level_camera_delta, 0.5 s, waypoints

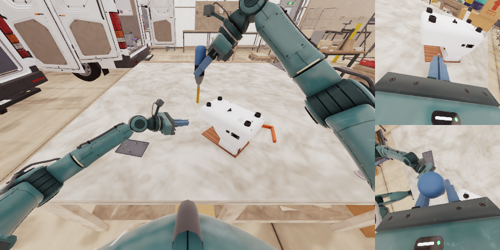R 39 134 454, -60 79 12, 21 0 98, 36. L -9 363 449, 85 32 43, 46 -4 -89, 2. Base. Head 0 40. Camera 526, 0 64 77, 100 0 0

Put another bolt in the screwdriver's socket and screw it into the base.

R491526501500501500490 L531452500514505482498 B500500500
